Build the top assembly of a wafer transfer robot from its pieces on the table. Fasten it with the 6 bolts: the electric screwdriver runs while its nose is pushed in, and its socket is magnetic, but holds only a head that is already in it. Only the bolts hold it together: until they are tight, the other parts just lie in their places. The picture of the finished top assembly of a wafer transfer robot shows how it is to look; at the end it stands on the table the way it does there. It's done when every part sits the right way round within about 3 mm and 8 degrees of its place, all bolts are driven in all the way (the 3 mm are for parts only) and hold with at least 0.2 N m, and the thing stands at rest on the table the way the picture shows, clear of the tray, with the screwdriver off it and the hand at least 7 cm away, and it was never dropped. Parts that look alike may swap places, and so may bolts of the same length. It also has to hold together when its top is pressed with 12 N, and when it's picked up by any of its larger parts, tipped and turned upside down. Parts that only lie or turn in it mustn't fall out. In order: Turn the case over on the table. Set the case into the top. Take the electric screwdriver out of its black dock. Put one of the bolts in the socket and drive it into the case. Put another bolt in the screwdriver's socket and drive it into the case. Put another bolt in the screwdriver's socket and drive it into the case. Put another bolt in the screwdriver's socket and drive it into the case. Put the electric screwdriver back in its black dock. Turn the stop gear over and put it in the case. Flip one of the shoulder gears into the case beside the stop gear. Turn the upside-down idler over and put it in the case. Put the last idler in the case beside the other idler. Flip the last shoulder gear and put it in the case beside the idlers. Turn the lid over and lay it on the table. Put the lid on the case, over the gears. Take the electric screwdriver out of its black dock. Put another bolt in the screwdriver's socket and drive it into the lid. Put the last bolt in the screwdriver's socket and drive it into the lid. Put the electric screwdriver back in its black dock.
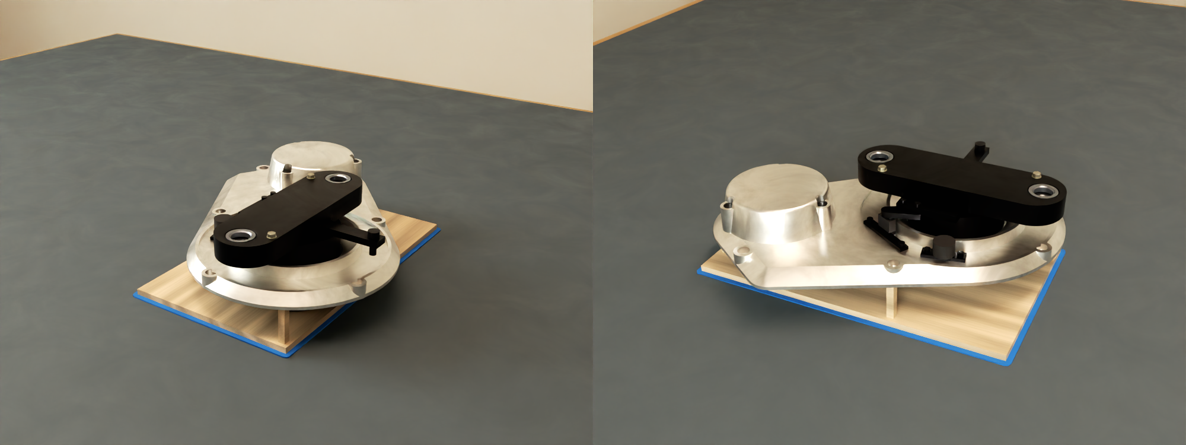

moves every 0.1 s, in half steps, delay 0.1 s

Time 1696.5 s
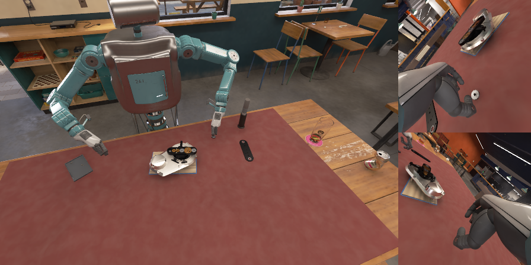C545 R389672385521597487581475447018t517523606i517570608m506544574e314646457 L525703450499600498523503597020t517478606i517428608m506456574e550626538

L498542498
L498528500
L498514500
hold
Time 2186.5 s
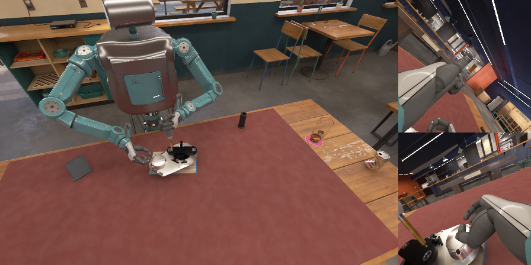C545 R442685390591541502504496400005t518533607i518561608m507544574e339629415 L452636398408487464463509592000t566405580i522458576m505458575e523657498

hold
hold
hold
hold
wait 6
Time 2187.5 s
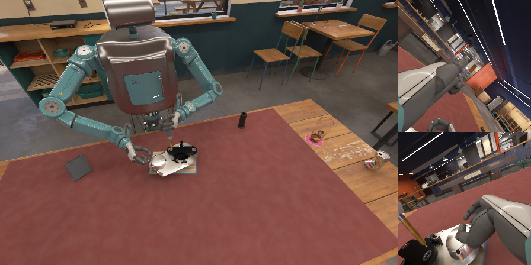C545 R442685390591541502504496400005t518533607i518561608m507544574e339629415 L452636398408487464463509592000t566405580i522458576m505458575e523657498

hold
hold
hold
hold
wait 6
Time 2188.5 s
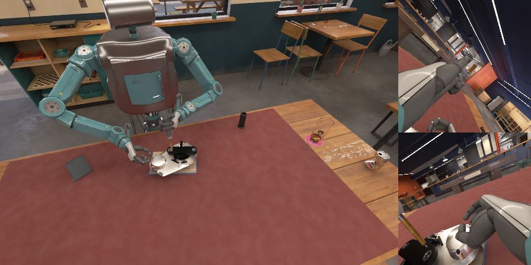C545 R442685390591541502504496400005t518533607i518561608m507544574e339629415 L452636398408487464463509592000t566405580i522458576m505458575e523657498

hold
hold
hold
hold
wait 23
